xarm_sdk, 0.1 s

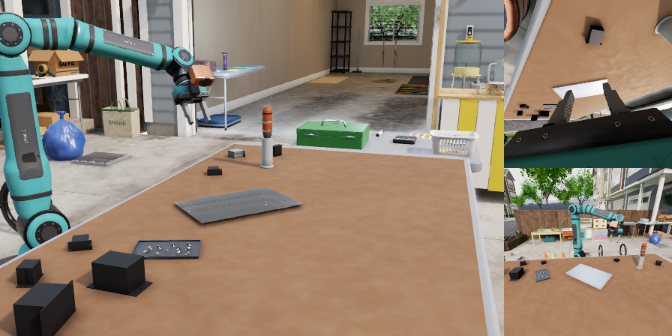R 487 290 192, 45 -37 -81, 65 76 0, 54. Camera 1116 -1372 475, -25 94 -25, 97 26 0
arm.set_servo_cartesian([487.5, 289.8, 192.1, 179.7, 35.7, 139.6])
arm.set_gripper_position(414)

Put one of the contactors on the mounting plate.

arm.set_servo_cartesian([490.4, 317.3, 150.7, 180.1, 43.2, 131.9])
